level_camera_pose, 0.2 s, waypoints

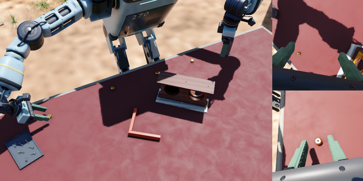R -384 935 704, 64 70 32, 45 0 -89, 44. L 398 786 973, 1 100 -1, -28 -1 -96, 98. Base. Camera 1727, 0 74 67, 100 0 0
R404734426564570532545500411044 L600696493501600499472499404098 B500500500

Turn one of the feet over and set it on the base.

R405734426564570532545500411044
